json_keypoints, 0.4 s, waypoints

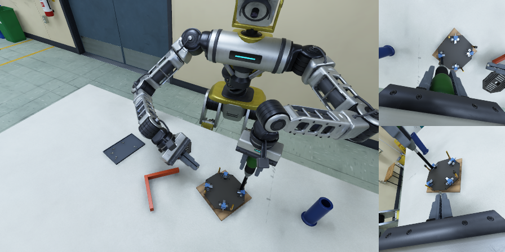R 443 -74 72, 4 80 -59, 91 -28 -32, 3. L 454 103 158, 1 0 -100, -17 -99 0, 36. Base. Camera 856 24 658, -70 -21 -68, -32 95 4
{"right": {"points": [438.8, -170.5, 142.8, 433.2, -70.9, 75.2, 453.7, -77.1, 68.0]}, "left": {"points": [452.3, 102.9, 277.5, 449.0, 74.8, 157.5, 458.6, 130.4, 157.5]}, "base": [0.0, 0.0, 0.000]}

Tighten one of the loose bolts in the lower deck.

{"right": {"points": [455.8, -94.2, 110.4, 449.7, 15.8, 61.1, 474.7, 13.5, 59.5]}, "left": {"points": [452.3, 103.1, 276.4, 449.8, 79.7, 156.4, 457.7, 125.5, 156.3]}, "base": [0.0, -0.1, 0.000]}
